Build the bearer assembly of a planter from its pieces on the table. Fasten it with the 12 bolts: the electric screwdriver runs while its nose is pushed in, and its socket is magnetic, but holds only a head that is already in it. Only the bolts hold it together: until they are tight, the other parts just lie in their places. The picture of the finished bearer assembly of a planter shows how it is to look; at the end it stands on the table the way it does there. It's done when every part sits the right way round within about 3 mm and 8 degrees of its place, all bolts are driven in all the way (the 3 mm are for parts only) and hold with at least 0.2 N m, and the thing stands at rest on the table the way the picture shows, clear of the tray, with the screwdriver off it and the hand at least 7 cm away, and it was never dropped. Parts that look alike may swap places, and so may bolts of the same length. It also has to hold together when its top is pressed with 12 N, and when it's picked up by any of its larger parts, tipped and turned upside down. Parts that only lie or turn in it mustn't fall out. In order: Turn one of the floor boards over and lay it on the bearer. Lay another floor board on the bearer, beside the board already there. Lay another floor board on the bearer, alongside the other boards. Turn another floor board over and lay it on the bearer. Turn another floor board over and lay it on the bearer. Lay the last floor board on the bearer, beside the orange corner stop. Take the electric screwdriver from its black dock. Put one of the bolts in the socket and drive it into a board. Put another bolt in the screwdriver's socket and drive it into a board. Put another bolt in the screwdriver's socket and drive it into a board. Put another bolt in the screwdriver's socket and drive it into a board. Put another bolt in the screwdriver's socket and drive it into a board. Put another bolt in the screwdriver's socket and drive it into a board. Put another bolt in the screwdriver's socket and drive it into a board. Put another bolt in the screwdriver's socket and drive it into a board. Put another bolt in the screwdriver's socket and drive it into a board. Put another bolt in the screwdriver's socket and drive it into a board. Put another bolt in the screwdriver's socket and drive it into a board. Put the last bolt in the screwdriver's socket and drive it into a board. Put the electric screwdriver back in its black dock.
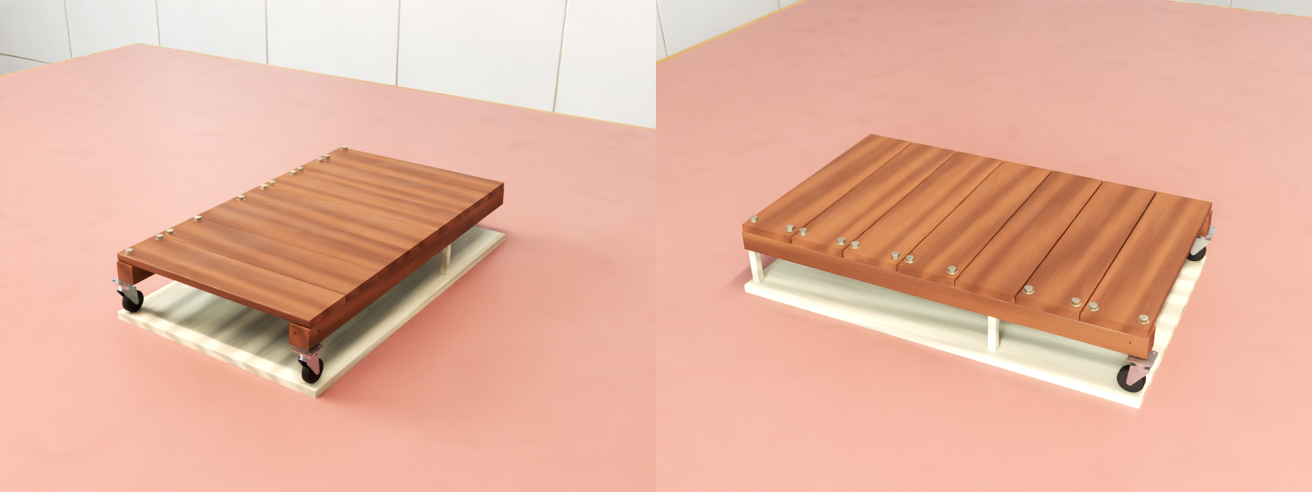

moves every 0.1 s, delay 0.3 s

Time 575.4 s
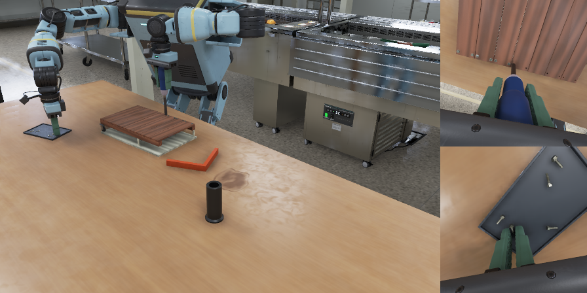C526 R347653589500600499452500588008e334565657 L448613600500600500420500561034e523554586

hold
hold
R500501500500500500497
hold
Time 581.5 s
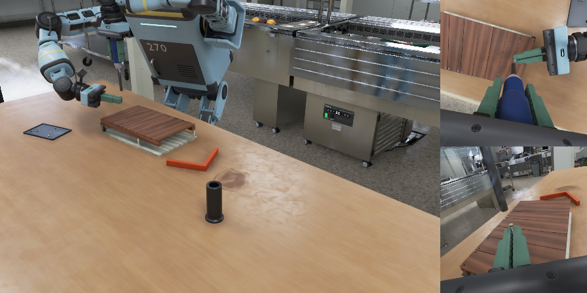C526 R408625599597515482482500402002e327570664 L409588599501600499420501561034e485534592

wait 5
L499501499
L497505498
L496509497
L498510498
L500509499
L500507500
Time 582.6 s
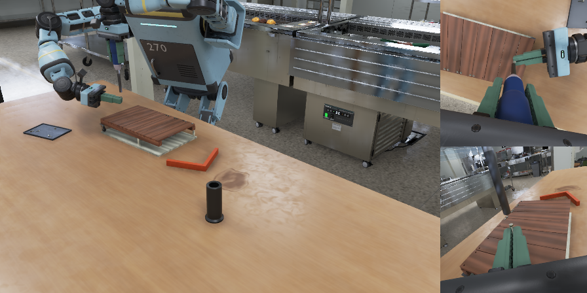C526 R408625599597515482482500402002e327570664 L408590599501600499420501560034e484535592

L500506500
L500506500
L500507500
L500507500
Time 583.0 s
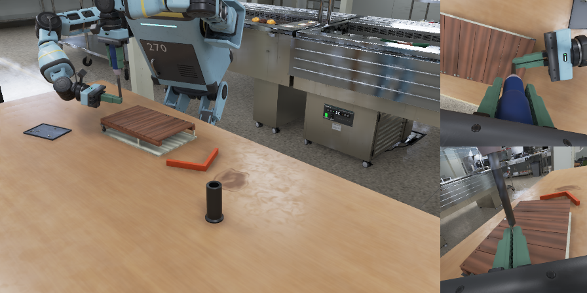C526 R408625599597516482482500402002e327570664 L407593598501600499420501561034e484537591

L501507500
L501505500500500500500
L501502500
L501499500
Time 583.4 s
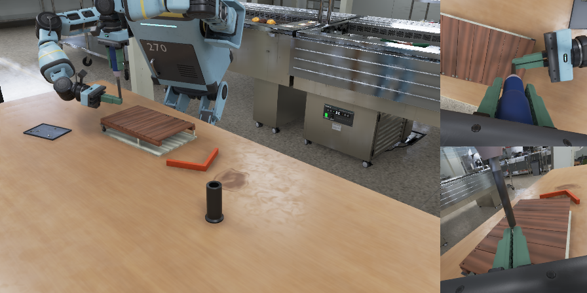C526 R408625599597516482482500402002e327570664 L407595598501600500420501561034e484538591

L501498501
L500499500
hold
hold
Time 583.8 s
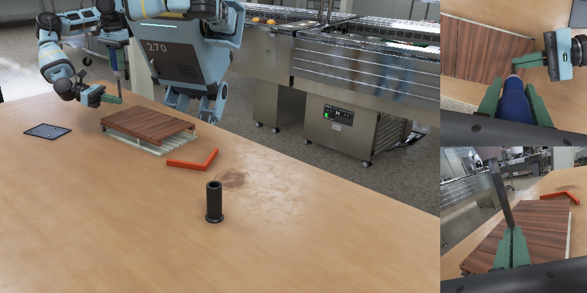C526 R408625599597516482482500402002e327571664 L407594599501600500420501561034e484538590

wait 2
L500499500
L500496500
L501492500
L502488502
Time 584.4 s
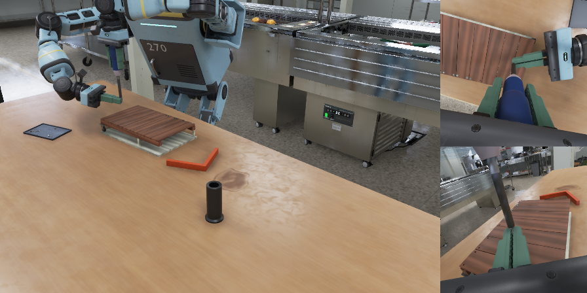C526 R408625599597516482482500402002e327570664 L407594599501600500420501561034e484537591

L503487503
L502490503
L501494502
hold
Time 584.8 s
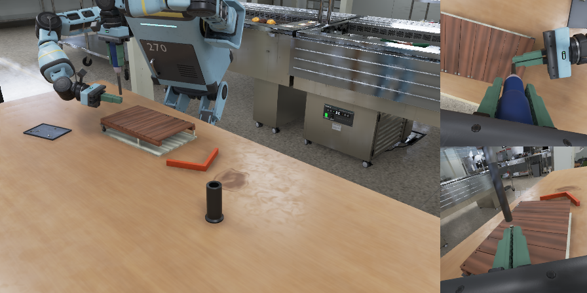C526 R408624599597515483482500402002e327570664 L408591599501600499420501561034e484536591

hold
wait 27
R500500500500500498500
R500500500499500495500
R501501500498500493500
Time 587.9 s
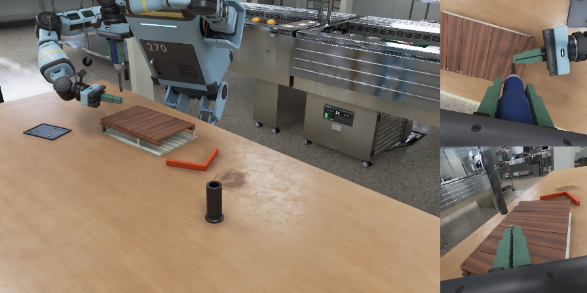C526 R408625599597515482482500402002e327570664 L408589600501600499420501561034e485535591

R501501500499500492500
R501501500499500493500
R501500500499500496500
hold
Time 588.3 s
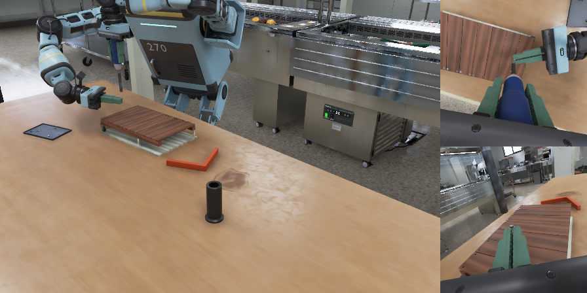C526 R408625599598507482482500402002e327574665 L408589600501600499420501561034e485535591

R500500500
hold
hold
hold
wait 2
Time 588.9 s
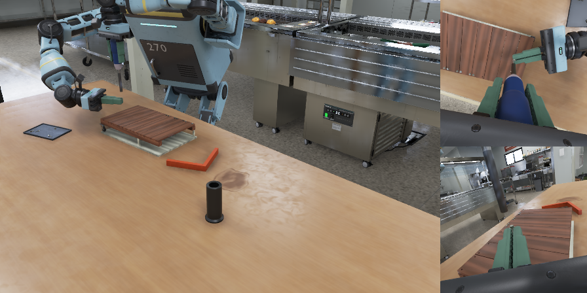C526 R408625599598502482482500402002e327578665 L408589600501600499420501561034e485535591

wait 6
L500500499
L499504497
L498509495
L498510498
L500509501
L501507501
L501504500
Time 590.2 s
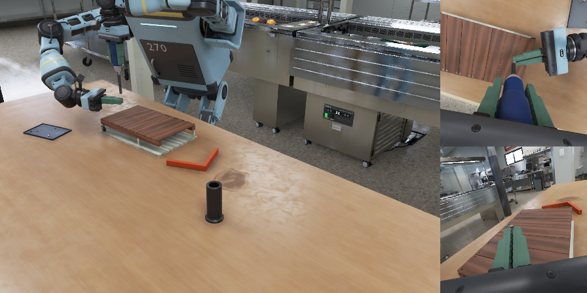C526 R408625599598502482482500402002e327578665 L408591599501600499420501561034e484536591

L500504500
L500505501
R500498500500500499500 L500506500
L501506500
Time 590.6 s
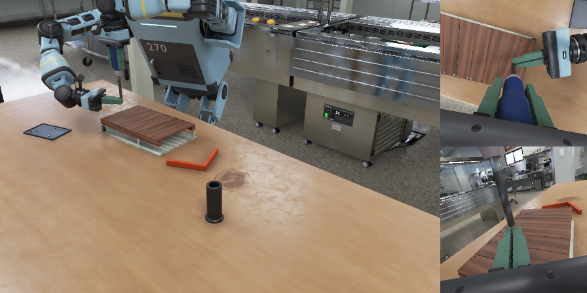C526 R408625599598502482482500402002e327578665 L408594599501600499420501561034e484538590

L501505499
L501503499500500500500
L501499500
L501497500
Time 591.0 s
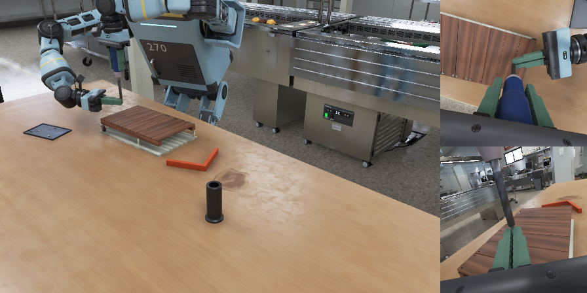C526 R408626599598503482482500402002e327578665 L408596599500600500420500561034e484538590

L500498500
hold
L500500500
hold
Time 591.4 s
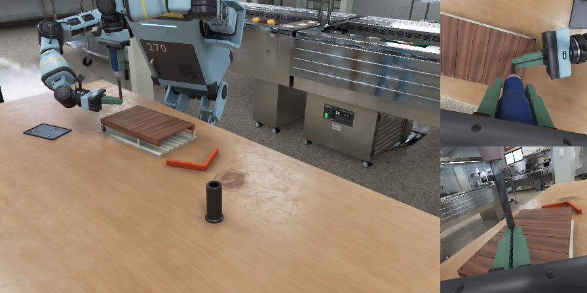C526 R408625599598502482482500402002e327578665 L408595599500600500420500560034e485538590

R500500501
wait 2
R500500500500500500514
R500500500500500500510 L500499500
R499500500 L500498500
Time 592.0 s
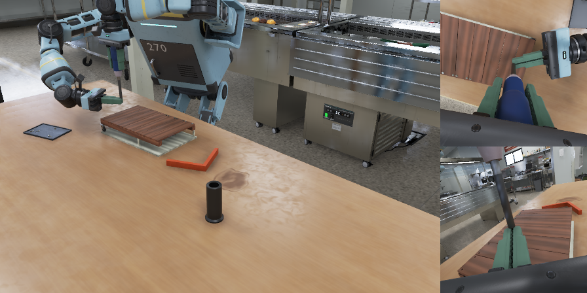C526 R408625599598502482482500402002e327578665 L408595599500600500420500561034e485538590

hold
R498500500 L501497501
R492499501 L506493502
R484499500500502501500 L514490503
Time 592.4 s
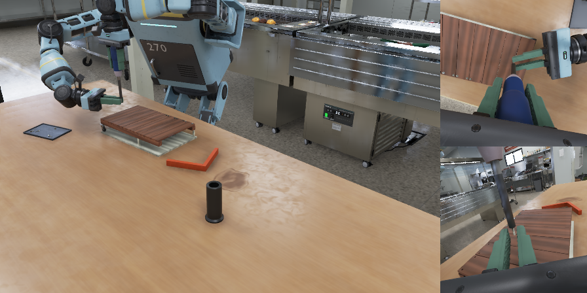C526 R408625599598502482482500402012e327578665 L408595599500600500420501560034e485538590

R476501491499510504500 L528495505e526493498
R470503481499519507500 L540502507
R468504475501525510500 L547506509
R467505473502528512500 L548509511500500499500
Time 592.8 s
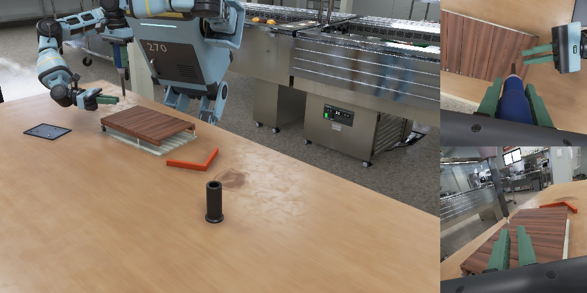C526 R403625598598503479479500402012e326577666 L412592600500600499420500561034e488537590

R465506475504528513500 L545510510
R463506478506527514500 L538510508
R461507483509526515500 L524510505
R460509488512525515500 L512510503
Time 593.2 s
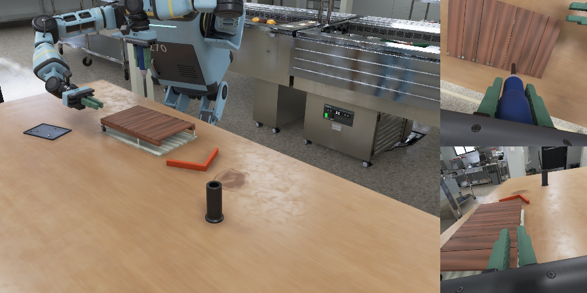C526 R389627588581518445444495417012e318575676 L433596604500600499420501561034e506537588

R459511493514523514500
R460513498516521514500
R462513503519519514500 L500499500
R465514508522517513500
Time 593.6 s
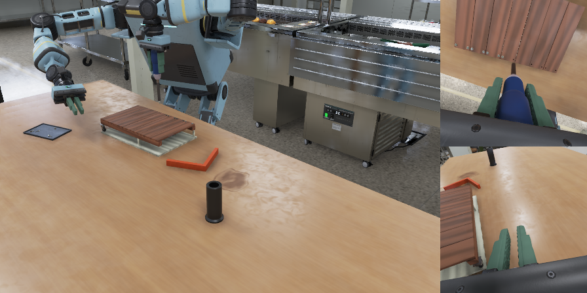C526 R372630581549543424419490442012e314573685 L442600606501600499420501561034e516540588

R466513514524515511500
R469512519526513510500e508475487
R473511523528510509500 Le500497501
R477511527529507506500e510486486 L500499500
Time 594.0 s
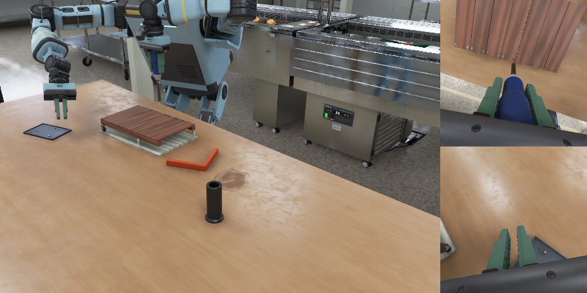C526 R356636584518571432408488463012e314565683 L442600605501600499420501560034e516540588

R481506527530504504500
R485510530531502502500
R490509524525500501500 L500503500
R495510517518499500500 L500505500
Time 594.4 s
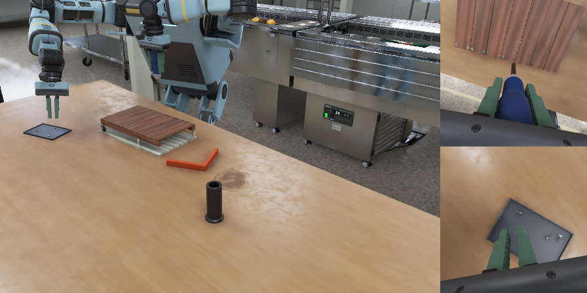C526 R344640594501594466405491471012e318555678 L442600605501600499420501560034e516538588

R498513509510499500500 L500506500
R500512503 L500504500
R500507501 L501503501
L501502501
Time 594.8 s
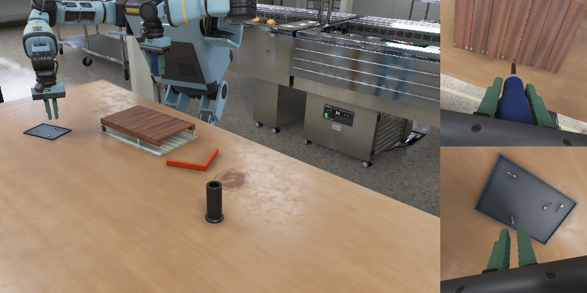C526 R341644604501600499405500470012e322556672 L442602605501600499420501561034e516539588

R500500500 L500501500
hold
hold
hold
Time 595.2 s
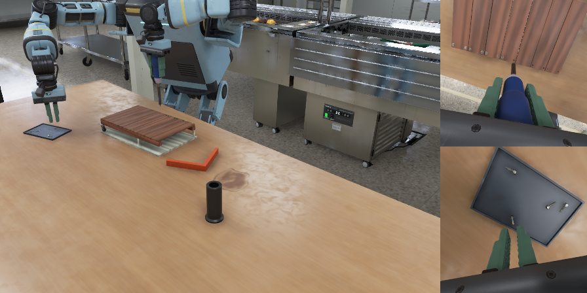C526 R341647604501600500405501469012e322558671 L442603606501600499420501560034e516540588

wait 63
R500500500500500500495
R500502499500501500500 L500501500
R499505499500502500500 L501504499
R499507498500503500500 L500507499
R499508498500504500500 L499508499
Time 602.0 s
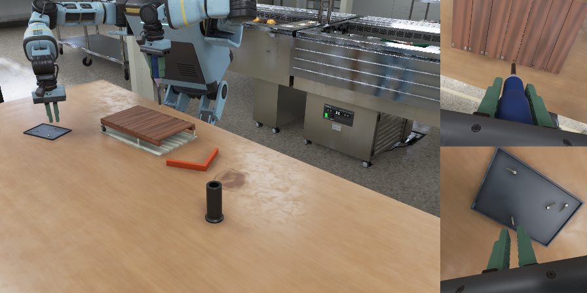C526 R341647604501600500405501469011e322558671 L442603606501600499420501561034e516540588

R500507498500504500500 L498507500
R501505499 L499505500
R501502500 L499502500
L500500500
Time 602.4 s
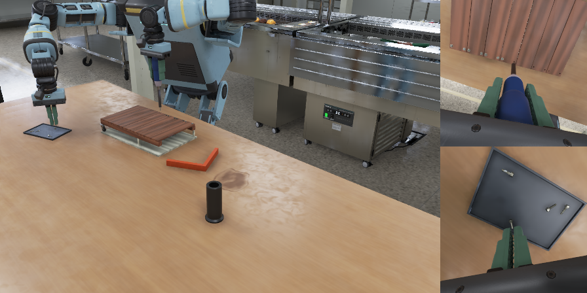C526 R340649603501600500404501474004e323560670 L442606605501600499420501560034e516542587

hold
hold
hold
hold
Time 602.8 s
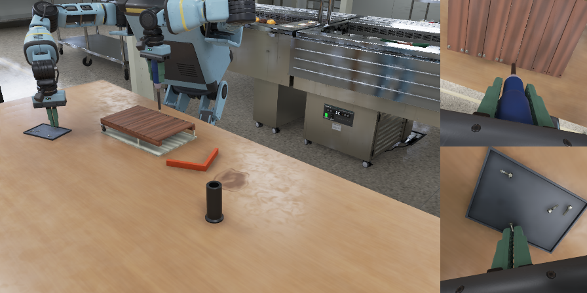C526 R341651603501600500403501475004e323561669 L441608605501600499420501560034e515543587

hold
L500500500
L500502500
L501503500
L501504501
L501504501
L501503500
L500503500
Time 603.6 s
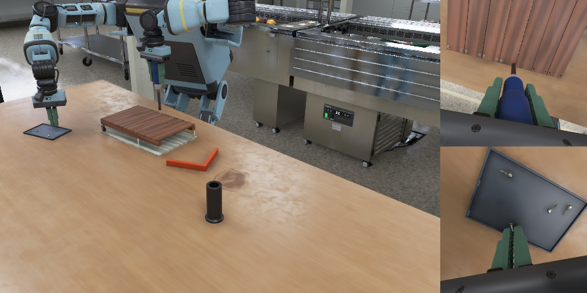C526 R341651603501600500403501475004e323561669 L442609605501600499420501561034e515543587

L500503500
L500502500500500499500
L500503500
L500504501
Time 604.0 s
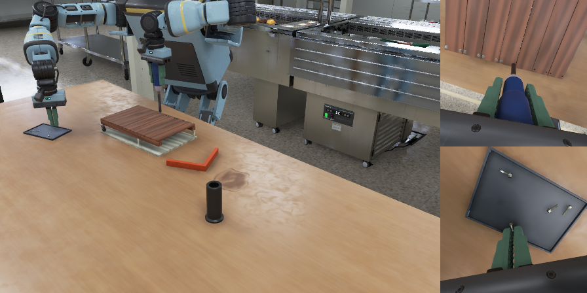C526 R341651603501600500403501475004e323561669 L442611605500600499420501561034e516544586

L500504501
L500499500
hold
hold
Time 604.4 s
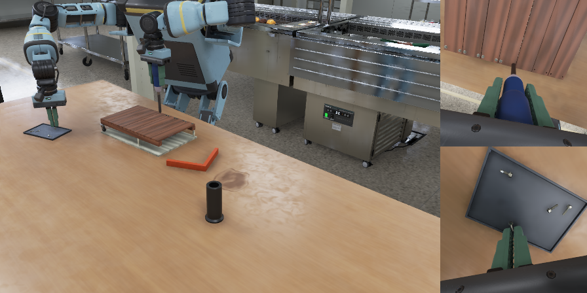C526 R341651603501600500403501475004e323561669 L441611605501600499420501560034e515544586

hold
hold
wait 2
L500502500
L500504500
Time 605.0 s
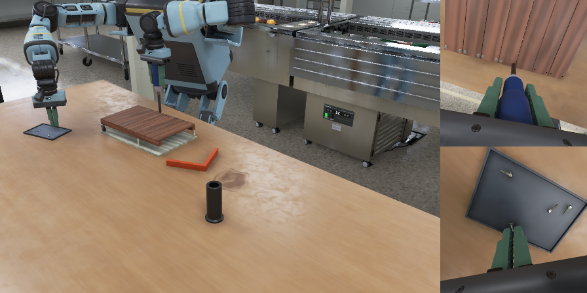C526 R341651603501600500403501475004e323561669 L441611605501600499420501561034e515544586

L500505500
L500505500
L500505500
hold
hold
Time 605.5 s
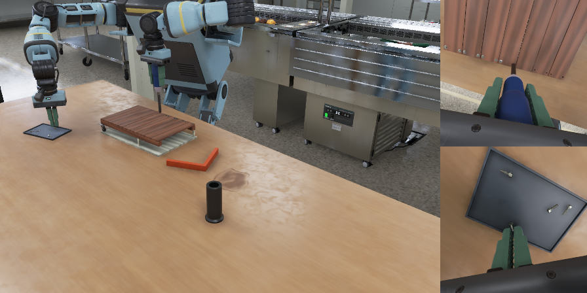C526 R341651603500600500403501475004e323561669 L441612605501600499420501561034e515545586

hold
hold
Le502515497
R500502500e500501500 L500505500
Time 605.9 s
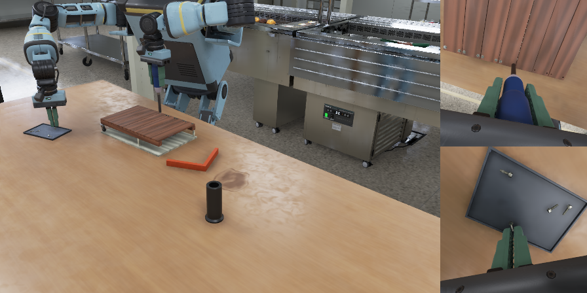C526 R341651603501600500403501475004e323561669 L441612605501600499420501561034e515545586

R500504500 Le501508498
R500501496
R502504498
R501499494
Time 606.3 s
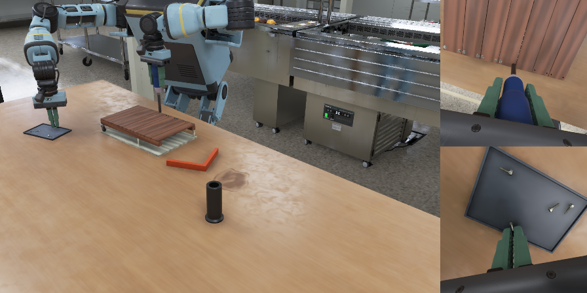C526 R340651603500600500403500475004e323562669 L441612605501600499420502561034e515548586

R501500495 L500505500
R501500496
R501500495
R500501494
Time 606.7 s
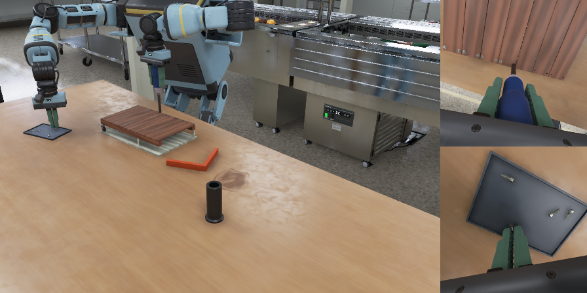C526 R341652602500600500403501475004e324562668 L441612605501600499420502560034e515548585

R500501494
R501501495 L500505500
R501500496
R500500497
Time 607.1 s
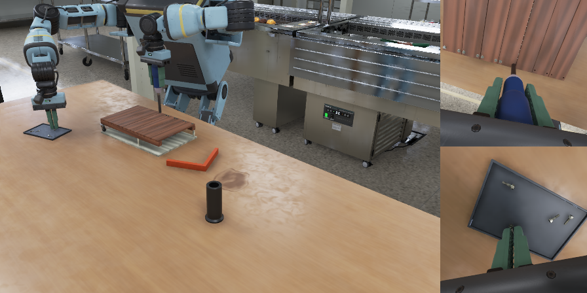C526 R341652600501600500403501475004e325562667 L441612605501600499420502560034e515548585

R500500499500500500505 L501505500
hold
L500505500
R499501500 L500505500
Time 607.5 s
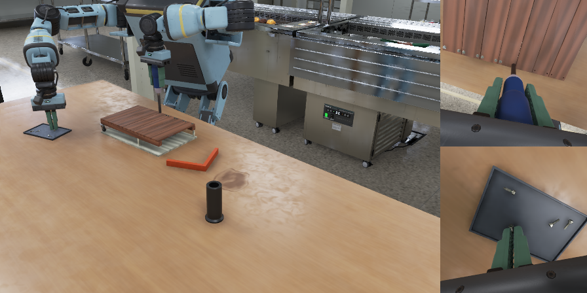C526 R342652598501600500403501475004e326563665 L441613605501600499420502560034e515549585

R499502500
R500503500 L500506500
R500503499
hold
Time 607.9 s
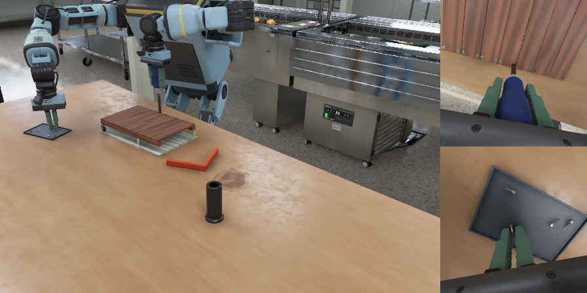C526 R341652598501600500403501475008e326563665 L441613605501600499420502560034e515549585

R500502499
R500502500
hold
R500503501
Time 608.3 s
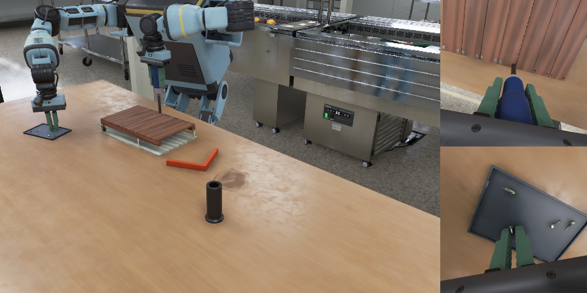C526 R341653598501600500403501475008e326564665 L441613605501600499420502560034e515549585

hold
R500500500
hold
hold
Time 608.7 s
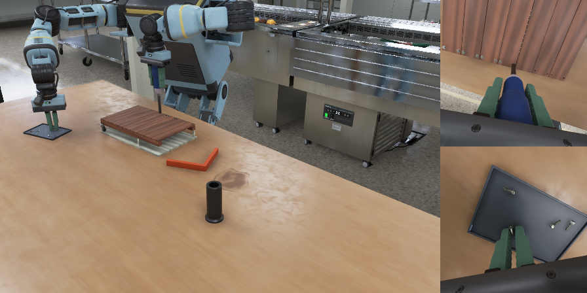C526 R342653598500600500403500475008e326564665 L441613605501600499420502560034e515549585

hold
hold
hold
R500501500500500500497
